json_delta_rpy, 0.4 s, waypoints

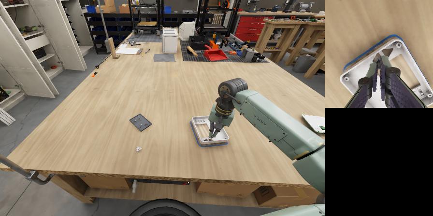R 632 -217 63, 1 1 -100, 43 90 1, 4. Base. Camera 240 4 558, 75 3 -66, 5 -100 0

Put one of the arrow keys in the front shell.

{"arm": {"position": {"x": 0.0, "y": 0.0, "z": -5.9}, "grip": 0.01}, "base": {"forward": -0.1, "left": -0.1, "turn_left": 0.0}}
